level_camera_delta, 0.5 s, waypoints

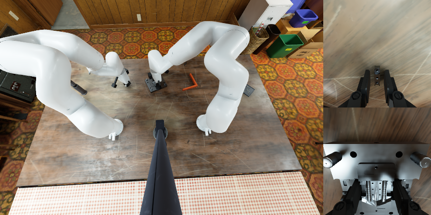R -45 749 519, 0 100 -1, 43 0 -90, 57. L -291 751 507, 0 100 0, -83 0 56, 24. Camera 782, 0 93 36, 100 0 0

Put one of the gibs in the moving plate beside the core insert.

L500500500500500500476
